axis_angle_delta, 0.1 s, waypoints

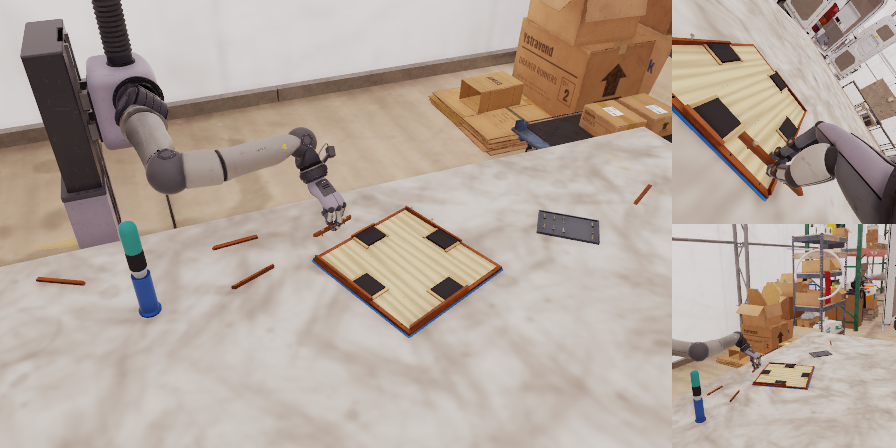R 435 -488 86, -1 1 -100, 34 -94 -1, 1, tips 13 30 105, 20 44 106, 6 44 106, -8 36 48. Base. Camera 78 -1500 914, 27 74 -61, 94 -34 0

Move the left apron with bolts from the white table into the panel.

position: -0.3 -0.1 -2.4; rotation: 0.21 -0.23 0.95 0.4; gripper: 0.0; thumb: 0.1 1.2 -0.4; index: -0.1 -0.2 -0.1; middle: -0.1 -0.5 -0.2; ring: 0.0 -0.1 0.1
base: 0.1 0.0 0.0
